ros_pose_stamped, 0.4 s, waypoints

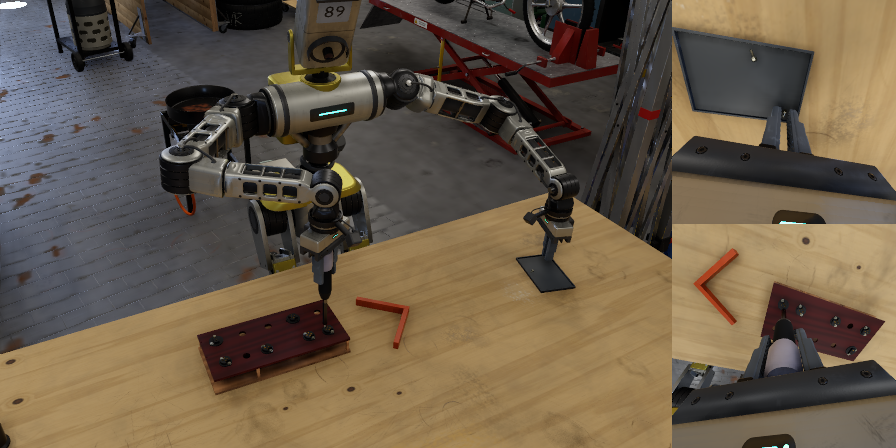R 444 -169 963, -2 -1 -100, 50 -87 0, 34. L 407 508 783, 0 0 -100, -95 31 0, 10. Base. Camera 1428 -606 1794, -76 36 -55, 42 91 0
right_pose: {position: {x: 0.4441, y: -0.1690, z: 0.9630}, orientation: {x: 0.966, y: 0.257, z: -0.009, w: 0.003}}
right_gripper: {position: 0.0345}
left_pose: {position: {x: 0.4066, y: 0.5080, z: 0.7832}, orientation: {x: 0.588, y: -0.809, z: -0.001, w: 0.001}}
left_gripper: {position: 0.0101}
base: {forward: 0.0000, left: 0.0000, turn_left: 0.000}

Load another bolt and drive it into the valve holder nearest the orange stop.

right_pose: {position: {x: 0.4415, y: -0.1698, z: 0.9627}, orientation: {x: 0.966, y: 0.259, z: -0.006, w: 0.004}}
right_gripper: {position: 0.0246}
left_pose: {position: {x: 0.4039, y: 0.5074, z: 0.7798}, orientation: {x: 0.588, y: -0.809, z: 0.001, w: 0.000}}
